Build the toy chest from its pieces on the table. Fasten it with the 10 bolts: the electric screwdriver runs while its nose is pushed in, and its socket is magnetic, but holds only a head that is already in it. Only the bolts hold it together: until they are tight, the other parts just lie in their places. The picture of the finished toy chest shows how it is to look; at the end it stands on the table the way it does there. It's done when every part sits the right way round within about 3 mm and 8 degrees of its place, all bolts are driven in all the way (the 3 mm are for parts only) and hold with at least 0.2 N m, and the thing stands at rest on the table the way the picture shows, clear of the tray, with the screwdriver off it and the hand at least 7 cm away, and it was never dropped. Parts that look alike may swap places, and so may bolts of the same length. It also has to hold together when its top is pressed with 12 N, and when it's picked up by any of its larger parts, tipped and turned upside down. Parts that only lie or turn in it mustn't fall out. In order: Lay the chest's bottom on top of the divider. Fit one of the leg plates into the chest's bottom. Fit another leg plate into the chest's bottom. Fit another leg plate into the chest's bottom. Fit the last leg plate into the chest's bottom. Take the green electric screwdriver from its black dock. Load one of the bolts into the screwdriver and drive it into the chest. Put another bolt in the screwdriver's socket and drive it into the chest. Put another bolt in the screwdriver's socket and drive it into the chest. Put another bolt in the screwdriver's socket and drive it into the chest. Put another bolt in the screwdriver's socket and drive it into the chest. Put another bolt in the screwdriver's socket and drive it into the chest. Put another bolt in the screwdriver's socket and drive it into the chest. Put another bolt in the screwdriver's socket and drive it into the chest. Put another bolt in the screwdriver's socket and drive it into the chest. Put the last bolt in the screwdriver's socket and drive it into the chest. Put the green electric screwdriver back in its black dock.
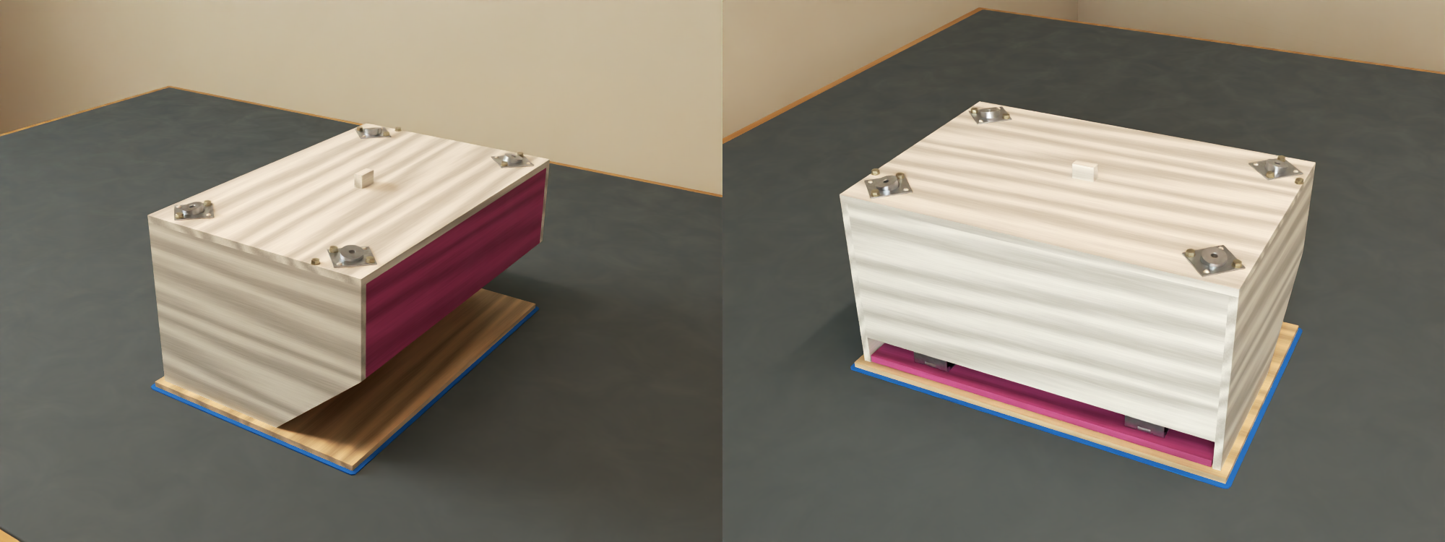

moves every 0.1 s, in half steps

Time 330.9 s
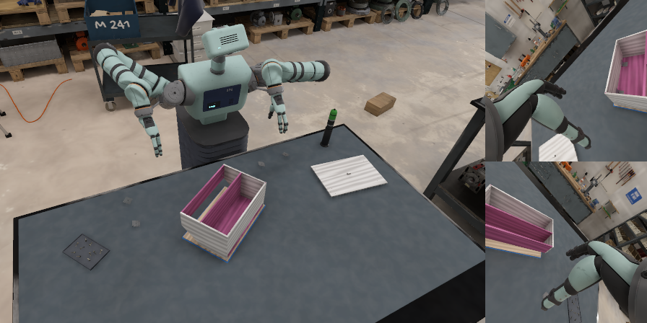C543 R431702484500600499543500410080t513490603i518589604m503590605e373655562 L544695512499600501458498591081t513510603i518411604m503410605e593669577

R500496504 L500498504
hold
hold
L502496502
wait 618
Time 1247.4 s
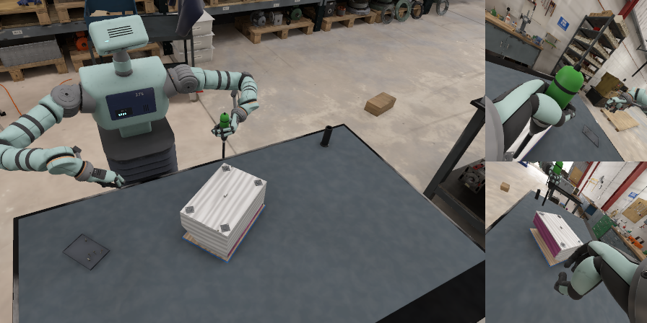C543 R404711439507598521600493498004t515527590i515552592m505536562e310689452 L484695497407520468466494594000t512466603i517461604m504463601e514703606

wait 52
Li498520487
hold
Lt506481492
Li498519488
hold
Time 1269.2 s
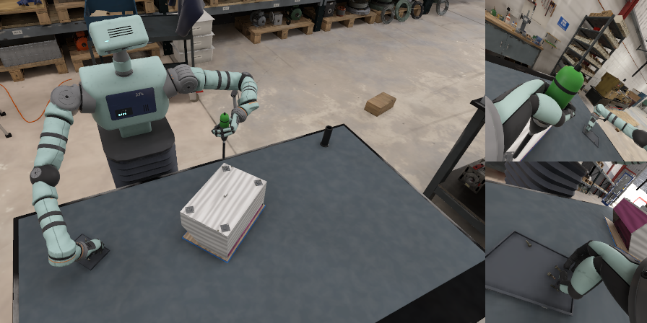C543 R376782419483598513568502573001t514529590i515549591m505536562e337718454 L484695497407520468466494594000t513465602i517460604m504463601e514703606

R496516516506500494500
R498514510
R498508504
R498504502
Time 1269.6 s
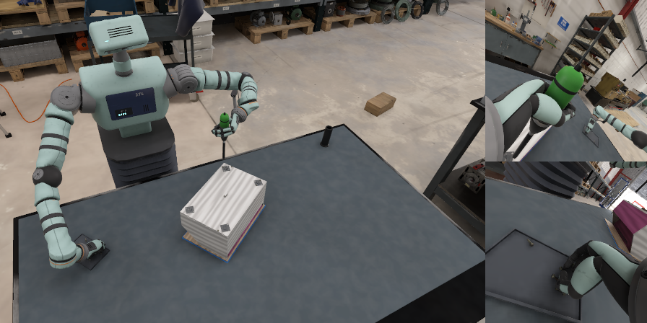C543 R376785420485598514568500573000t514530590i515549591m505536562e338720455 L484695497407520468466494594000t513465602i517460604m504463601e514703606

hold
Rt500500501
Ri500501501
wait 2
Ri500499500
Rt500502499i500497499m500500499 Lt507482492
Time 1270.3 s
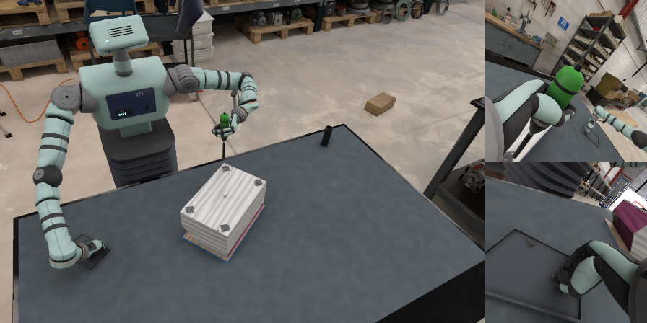C543 R376785420485598514568500573000t515530590i515549591m505536562e339720455 L484695497407520468466494594000t513465602i517460604m504463601e514703606

R496500502t501505498i501495498m500500498
Rt501506498i501495498m500500497
Rm500500497
Rm500500497
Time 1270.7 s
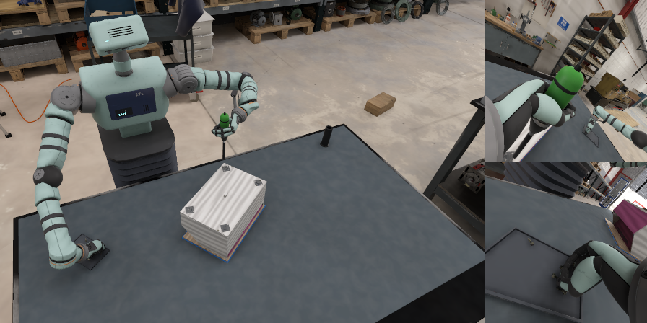C543 R376786420485598514568500573000t515534589i516545590m506536560e339720455 L484695497407520468466494594000t513465602i517460604m504463601e514703606

Rt500503499i500497499m500500497
Ri500496499
Rt500504499m500500497
Ri501496498
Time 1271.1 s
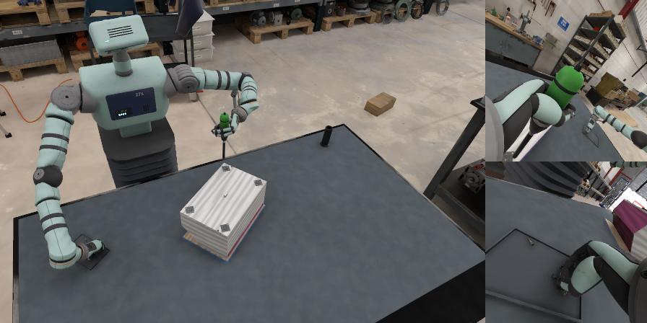C543 R376786420485598514568500573000t515534589i516545591m506536556e339720455 L484695497407520468466494594000t513465602i517460604m504463601e514703606

Ri501496498m500500498
Rm500501498
Rt500502499i500498499m500501499
Rm500501501
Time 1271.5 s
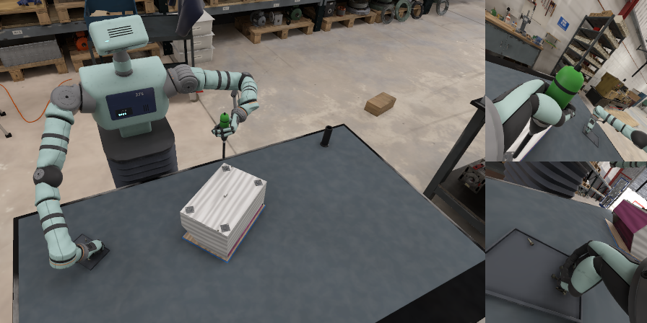C543 R376786420485598514568500573000t515534589i516545591m506537554e339720455 L484695497407520468466494594000t513465602i517460604m504463601e514703606

hold
Rm500500502
hold
hold
Rm500500501
hold
hold
hold
hold
hold
hold
hold
hold
Li498521487
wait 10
Rt500502500
hold
hold
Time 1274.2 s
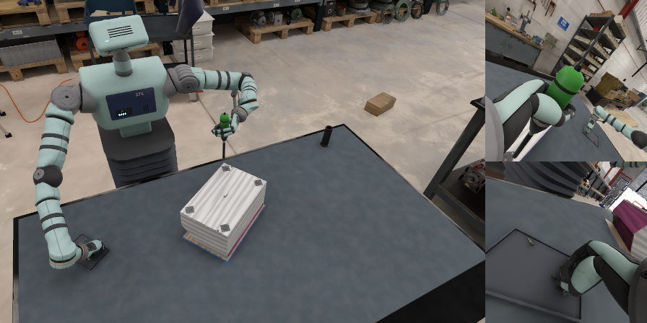C543 R376786420485598514568500573000t515534589i516545591m506537556e339720455 L484695497407520468466494594000t513465602i517460604m504463601e514703606

hold
L496496500500502498500
R498496504 L490498498498502496500
R498494504 L482500498494504494500
R496488502i501497498 L470502497490508490500
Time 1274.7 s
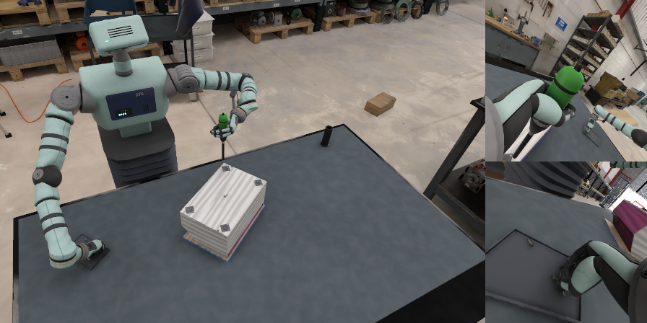C543 R376785420485598514568500573000t515534590i516545591m506537556e338720455 L482696496407521469468497595000t513465602i517460604m504463601e514704605

R498482500500502500500 L460504493486512486500
R500476502500504500500t501503499 L450506491480514482500
R504470504500504500500t501503498i501496498 L444508489478516480500
R506464504500506500500t501504498m500500499 L442510487476518479500
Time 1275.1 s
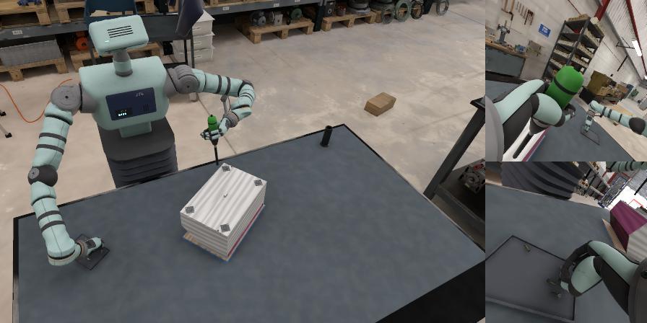C543 R376781420485598514570500572000t515534590i516545591m506537556e334718455 L472698494407528476479513597000t513465602i517460604m504463601e514711599

R508462502500508498500i500495497m500500498 L442510487476520479500
R510460500500510498500t500505497 L440510489476520479500
R512460502502512500500m500500498 L438510489476518479500
R512460502502512500500m500501498 L438510487476518479500
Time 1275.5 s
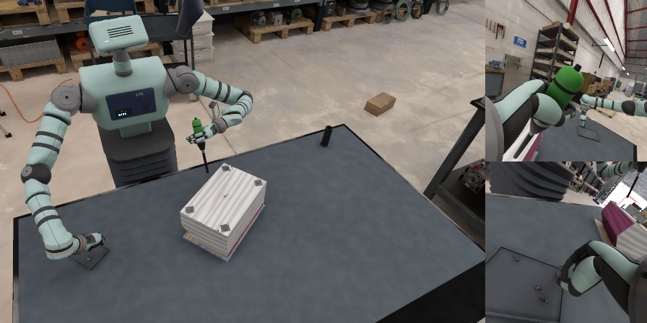C543 R379773420486598515575500566000t515534590i516545591m506537554e330716454 L458702491409539483496534594000t513465602i517460604m504463601e513719589

R514460502500512500500 L438510487476518479500
R512460502500512500500 L438510487476518479500
R512460502500512498500 L438510489476518479500
R514460502500512498500 L440510489476518479500
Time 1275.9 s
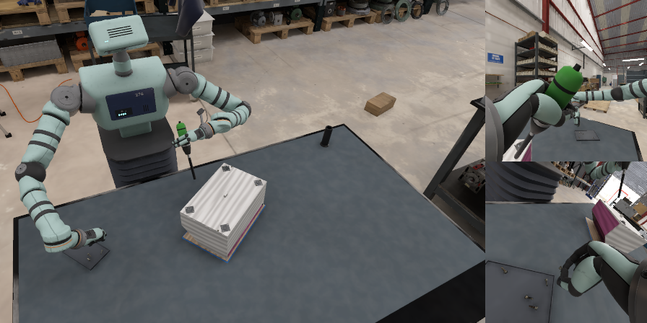C543 R382764420488598516581500559000t515534590i516545591m506538553e327713453 L445705488414549487516550585000t513465602i517460604m504463601e511726577

R514458502500512500500 L440510487476518479500
R514458502502512500500 L440510487476518479500
R514460504502512500500 L440510489476518479500
R514460504500510500500 L438510491476518479500
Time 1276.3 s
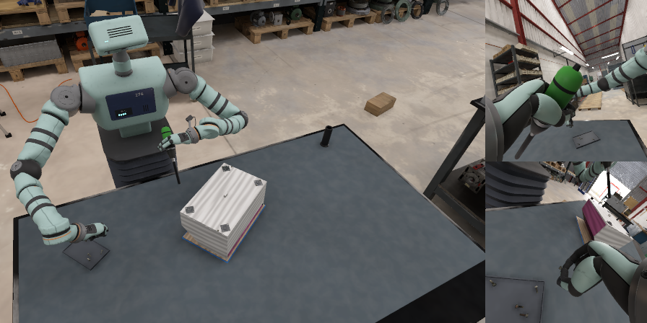C543 R386756420489598518586500551000t515534590i516545591m506538553e325710452 L431709485421560488535561571000t513465602i517460604m504463601e507730564

R512460502500510500500e494478494 L440510491476518479500
R512460504500512498500 L442510491476518479500
R514460504500512498500 L440512491476518479500
R514460502500512500500 L438512489474518479500
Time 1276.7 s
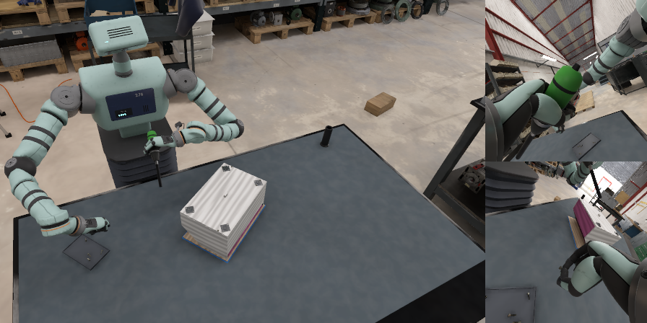C543 R389748420491598518590500544000t515534590i516545591m506538553e323705451 L418713483429569487554565553000t513465602i517460604m504463601e502733551

R514460504500512500500 L438512489473518477500e463506441
R514460504500512500500 L440510489476518479500
R514460502500512500500 L440508491476518479500
R516462504502510500500 L442510489476518479500
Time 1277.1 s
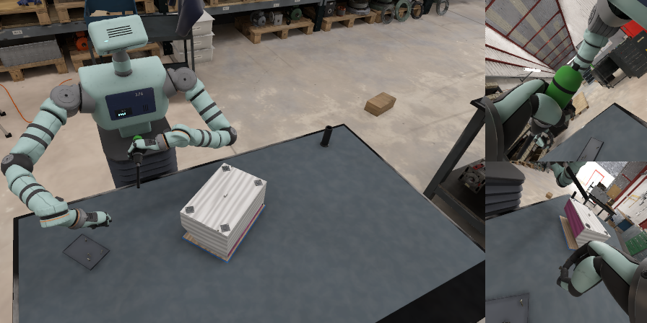C543 R392739420493598519594500535000t515534590i516545591m506538553e322701450 L404716480439577482570564532000t513465602i517460604m504463601e494733539

R516462506500510498500 L446510491478516480500
R514460506500512498500 L454508493482514484500
R512458504500512500500 L464504497486510486500
R514458504500512500500 L476500501490506490500t506482493
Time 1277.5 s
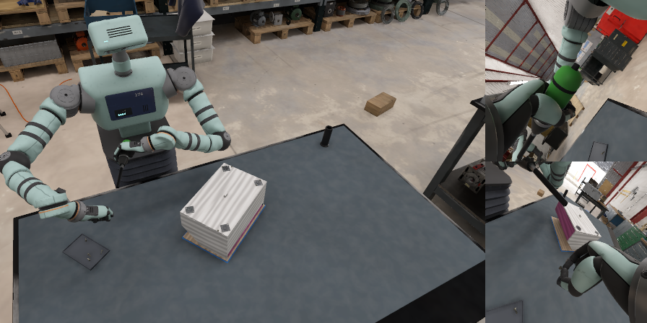C543 R395732420495598520596500528000t515534590i516545591m506538553e321698450 L395719478445581478580558516000t513465602i517460604m504463601e488732529

R518460504500512500500 L488496502494504496500
R518460504500512500500 L496496502
R516460502500512500500 Lt507481492
R514458502500510500500
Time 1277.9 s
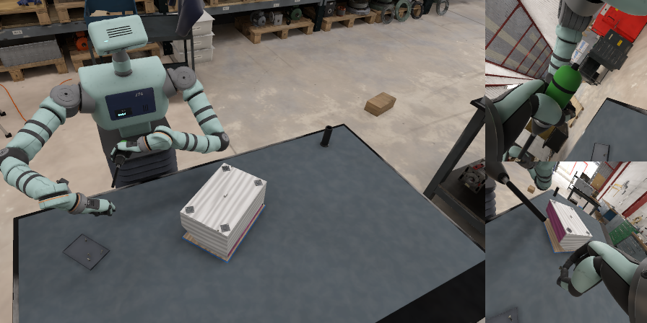C543 R399723420496598520598500518000t515534590i516545591m506538553e322693449 L392719478447581476582557512000t513466603i517461603m504463601e487731528

R514458504500510500500
R514460506500512500500
R514464506500510500500
R512468504500508498500
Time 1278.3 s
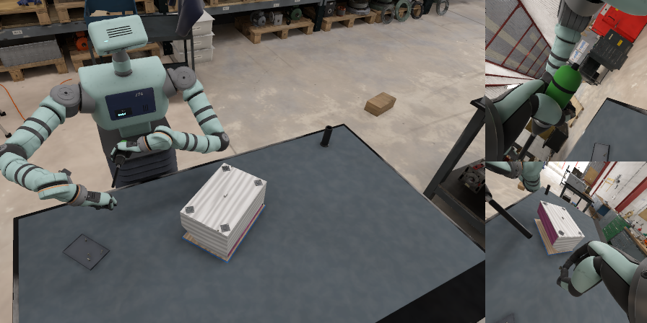C543 R402715420498598521599500510000t515534590i516545591m506538553e323689448 L392719478447581476582557512000t513466603i517461603m504463601e487731528

R508474504498506498500
R506482504498504500500
R504490502500504500500
hold
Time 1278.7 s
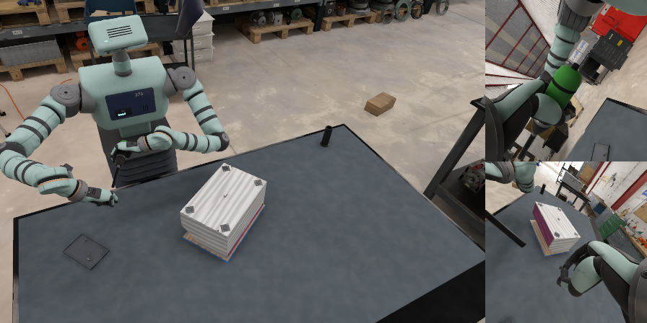C543 R404712420499598520600499506000t515534590i516545591m506538553e323687448 L392719478447581476582557512000t513466603i517461603m504463601e487731528

hold
R500496504
hold
hold
Li498520488
hold
hold
Lt506481492
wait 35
R500496506 L502496504498502500500
R500496508 L504498504494502502500
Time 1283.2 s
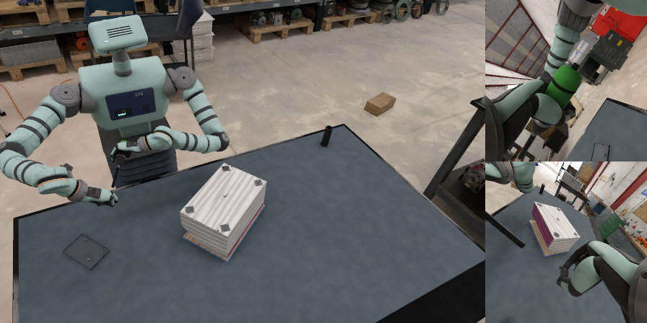C543 R404711420500598520600499506000t515534590i516545591m506538553e323687448 L392719478447581476582557511000t513466603i517461604m504463601e487731528

R500496514 L508500504490502506500
R499496524 L510500504488506508500
R497496530 L510500504488506508500
R497498530 L508498504490504508500
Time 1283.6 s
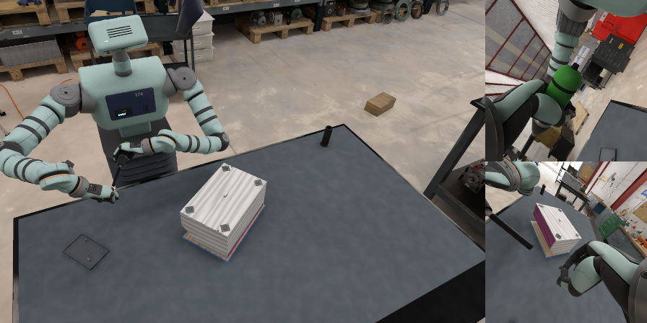C543 R404711423500598520600499506000t515534590i516545591m506538553e320688449 L394720478442577472579561505000t513466603i517461604m504463601e487735532

R499498530 L506496504494502504500
R499498530 L502496504
R499498530
R501496532
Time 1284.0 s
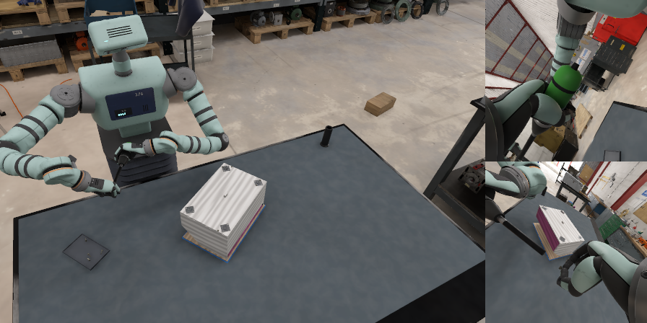C543 R403712430500598520600499506000t515534590i516545591m506538553e317688450 L394720478440574470577564502000t513466603i517461604m504463601e487737534

R499496530
R499498526
R498498522
R500496518
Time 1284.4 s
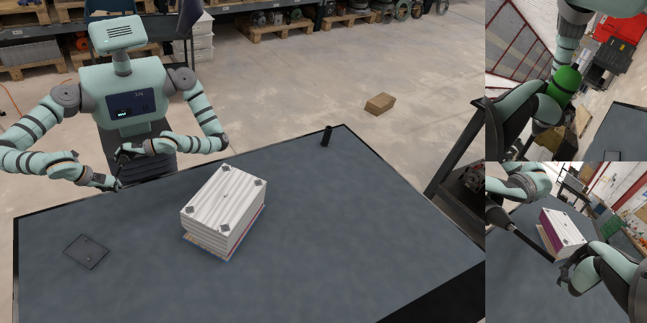C543 R403712435500598520600499506000t515534590i516545591m506538553e315688450 L394720478440574470577564502000t513466603i517461604m504463601e487737533

R500496512
R500496508
Ri501495498
R502496504
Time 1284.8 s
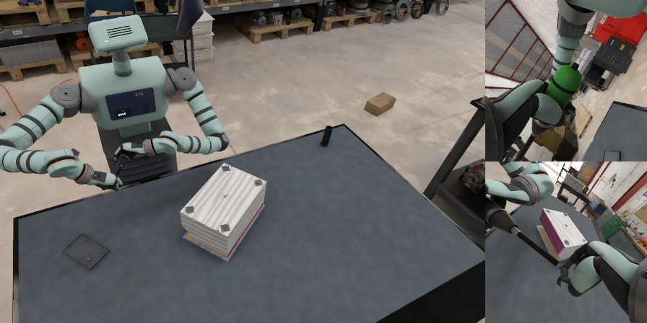C543 R403712437500598520600499506000t515534590i516545591m506538553e314688451 L394720478440574470577564502000t513466603i517461604m504463601e487737533

hold
Ri501495497
hold
Li498519488
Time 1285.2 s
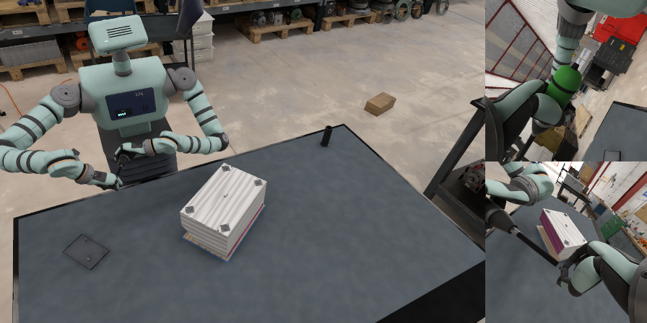C543 R403712437500598520600499506000t515534590i516545591m506538553e314688451 L394720478440574470577564502000t513466603i517461604m504463601e487737533

hold
hold
Lt506480491
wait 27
R500496506500500498500
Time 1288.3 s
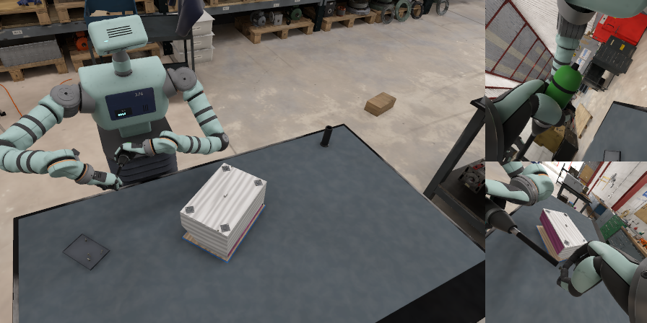C543 R403712437500598520600499506000t515534590i516545591m506538553e314688451 L394720478440574470577564502000t512466603i517461603m504463601e487737533

R498494510500500492500
R498492512500500492500
R500494510500498496500
R500496506
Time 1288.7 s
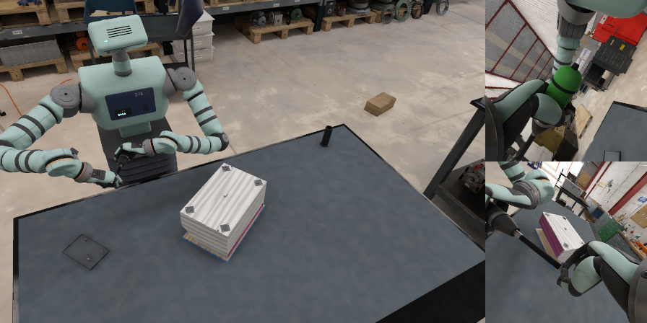C543 R403711438504598520600495507000t515534590i516545591m506538553e312689451 L394720478440574470577564502000t512466603i517461603m504463601e487737533

R500498504
R500498504
Rt500505497
R502496504
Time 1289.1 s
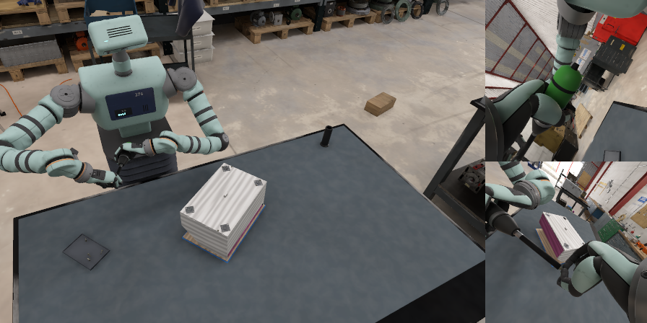C543 R403711438504598520600495507000t515534590i516545591m506538553e312689451 L394720478440574470577564502000t512466603i517461603m504463601e487737534

hold
R502496504500500498500
R500498506500500494500
R498498504500500492500 Li498518489
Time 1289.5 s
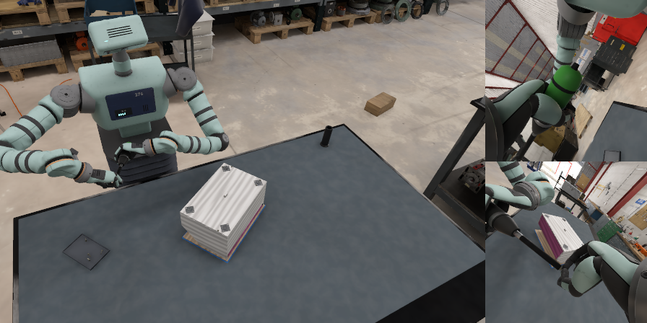C543 R403711439507598520599492507000t514534590i516545591m506538553e312689452 L394720478440574470577564502000t512466603i517461603m504463601e487737534

R496498504500500492500
R498498504500500494500
R502496504500500494500
hold
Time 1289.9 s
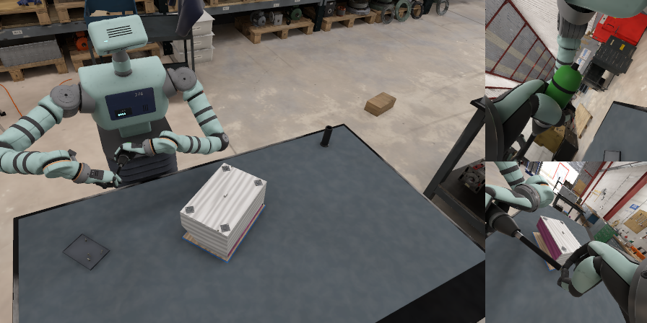C543 R403711439511597521599487507000t514534590i516545591m506538553e310691453 L394720478440574470577564502000t512465603i517461603m504463601e487737533

R502496502500500502500
R502496502500500508500
R502496504498500512500
R502496504498502512500
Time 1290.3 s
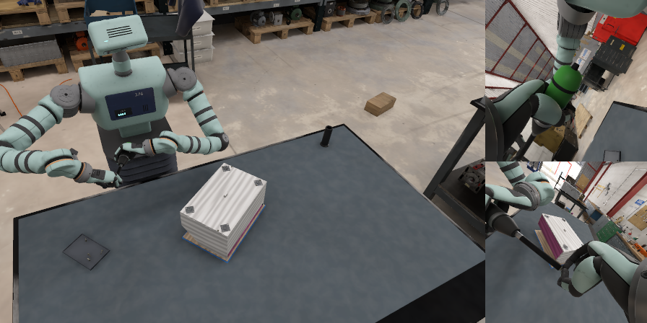C543 R403711439505598520600493506000t514534590i516545591m506538553e312689452 L394720478440574470577564502000t512465603i517461603m504463601e487737533

R500496504498502512500
R500496504500500512500
R502498504500500512500
hold
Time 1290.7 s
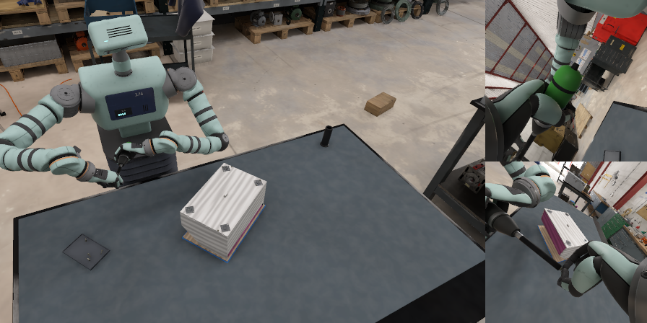C543 R403711439497598520600502506000t514534590i516545591m506538553e314687450 L394720478440574470577564502000t512465603i517461603m504463601e487737533

R502496504500500498500
R500496504500500490500
R498496504500500488500t502505497
R498496504500500490500
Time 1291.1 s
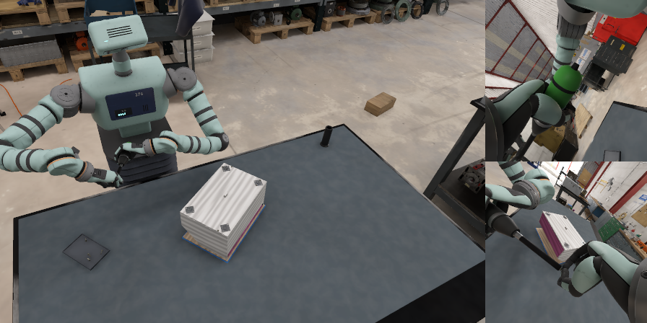C543 R403711439502598520600496506000t514534589i516545591m506538553e313688451 L394720478440574470577564502000t512465603i517461603m504463601e487737534

hold
hold
hold
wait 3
Rt501505498 Lt507480491
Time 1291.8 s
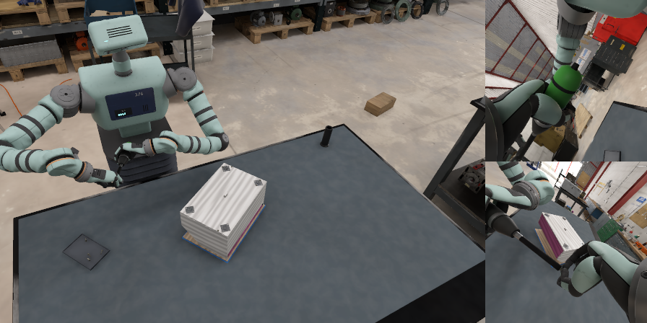C543 R403711439505598520600494506000t515534589i516545591m506538553e312689451 L394720478440574470577564502000t512465603i517461603m504463601e487737534

hold
hold
hold
hold
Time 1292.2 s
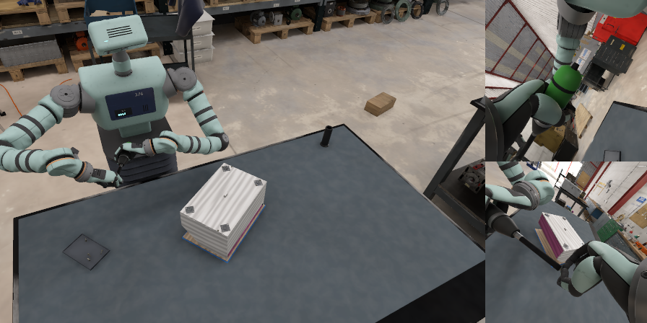C543 R403711439504598520600494506000t514534590i516545591m506538553e312689451 L394720478440574470577564502000t512465603i517461603m504463601e487737534

hold
hold
hold
hold
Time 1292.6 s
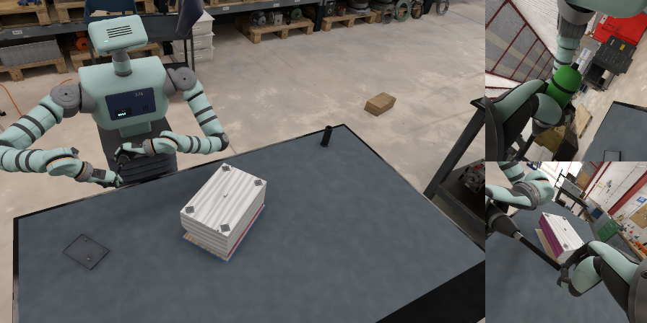C543 R403711439505598520600494506000t515534590i516545591m506538553e312689451 L394720478440574470577564502000t512465603i517461603m504463601e487737534

R500498500
R500498498
R500496498
R500496498
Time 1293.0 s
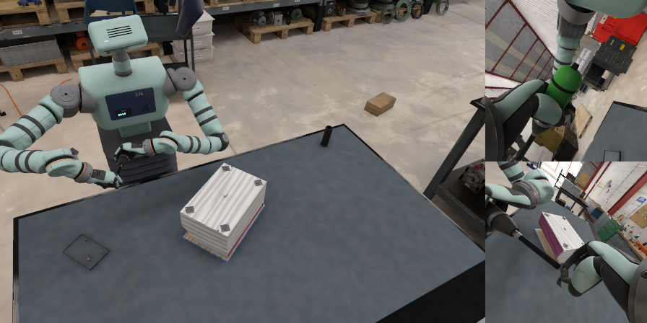C543 R403711438504598520600494506000t515534590i516545591m506538553e312689451 L394720478440574470577564502000t512465603i517461603m504463601e487737533

hold
hold
R500496502
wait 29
Li498518490
hold
Li498518489
hold
hold
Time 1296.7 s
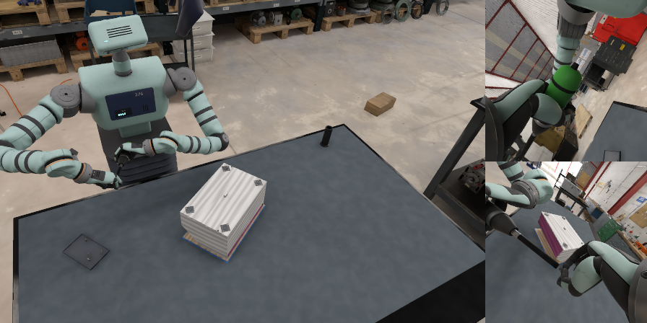C543 R403711438504598520600494506000t515534590i516545591m506538553e312689451 L394720478440574470577564502000t513465602i518460604m504463601e487737533

Li498519489
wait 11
R500498504502500502500
R500498504504504504500
R500496504506508506500
R500498504508510508500
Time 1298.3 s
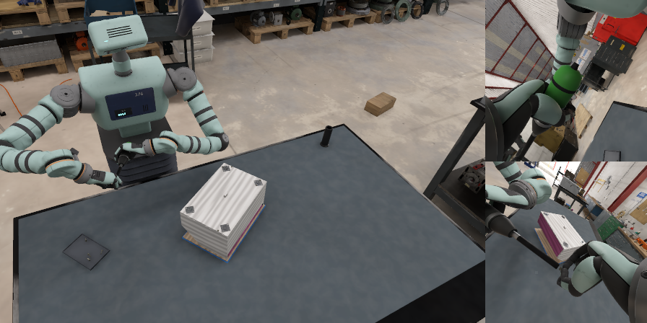C543 R403711438503597523600497503000t515534590i516545591m506538553e313688451 L394720478440574470577564502000t513465602i518460604m504463601e487737533

R500498506506508506500
hold
R500496506500502502500
hold
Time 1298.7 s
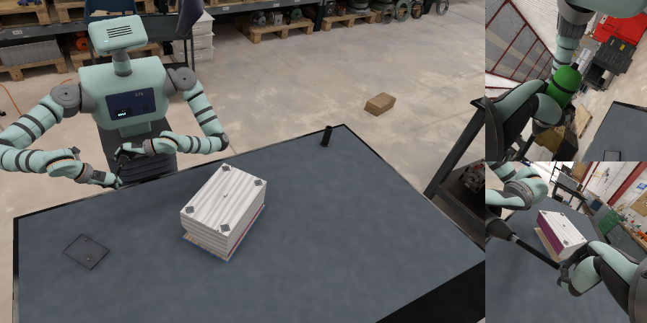C543 R403711438501597526600500499000t515534590i516545591m506538553e313687451 L394720478440574470577564502000t513465602i518460604m504463601e487737533

R500496506500500500500
hold
hold
R502498504 Li498520488
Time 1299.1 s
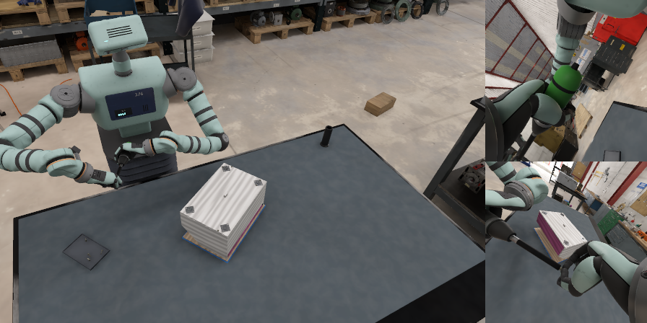C543 R403711439501596526600500499000t515534590i516545591m506538553e313687451 L394720478440574470577564502000t513465602i518460604m504463601e487737534

hold
R502498506
R502496506500500498500
R500496504500500496500
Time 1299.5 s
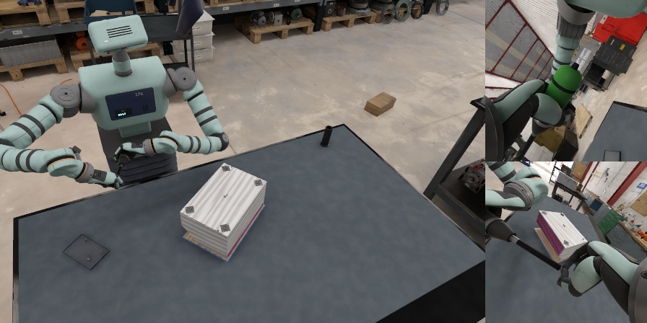C543 R403711439501596526600499498000t514534590i516545591m506538553e313687451 L394720478440574470577564502000t513465602i518460604m504463601e487737534

R498496504500500494500
R498496504500500492500
R498498504500500492500
R500498504500498492500
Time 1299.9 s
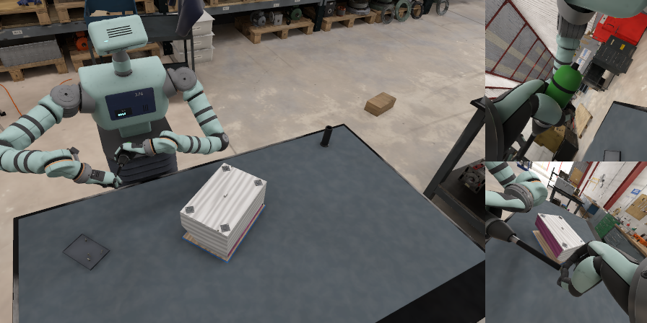C543 R403711439506596526600494498000t514534590i516545591m506538553e311689452 L394720478440574470577564502000t513465602i518460604m504463601e487737534

R502498504
R504498504500500504500 Lt506481492
R504498504498502510500t502505498
R502498506498502512500
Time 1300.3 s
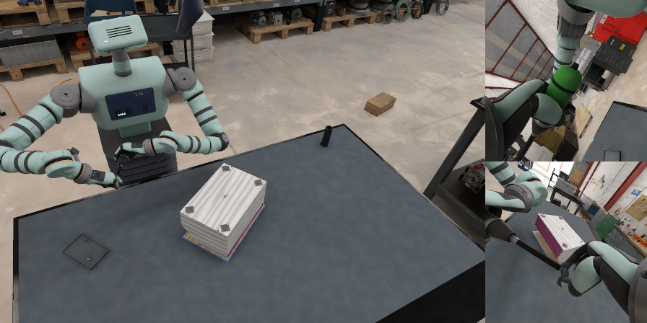C543 R403711439505596526600495499000t514534590i516545591m506538553e312688452 L394720478440574470577564502000t513465603i517460604m504463601e487737534

R500496506500500512500
R498496504500500512500
R498496504498500512500
R502498504498500512500
